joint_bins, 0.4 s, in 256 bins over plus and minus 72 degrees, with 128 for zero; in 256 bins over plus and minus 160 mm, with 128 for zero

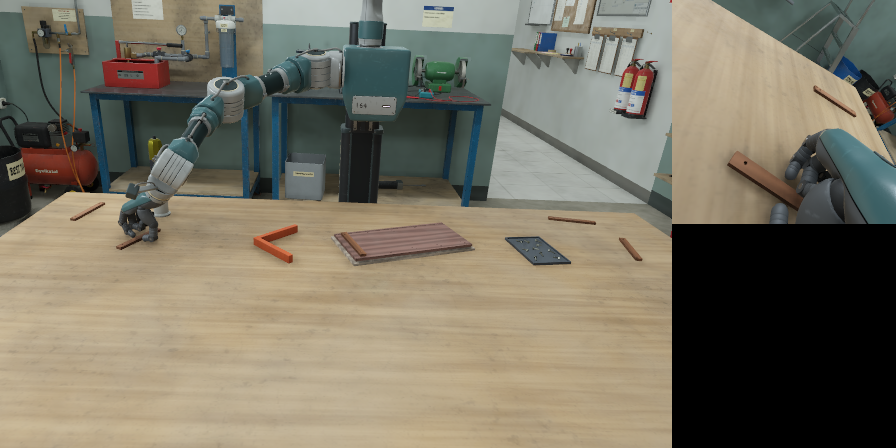R joints 76 46 -101 38 64 -84 116, 564 -569 -2, -1 -1 -100, -44 -90 2, 15, tips 17 26 106, 17 68 108, 6 43 74, -10 40 66, -21 39 60. Torso joints 624. Base. Camera 1689 -125 527, -92 2 -38, 1 100 4

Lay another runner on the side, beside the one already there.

127 127 128 125 128 129 127 35 128 129 128 128 127 128 128 128 128 128 128 128 128 128 128 128 128 128 128
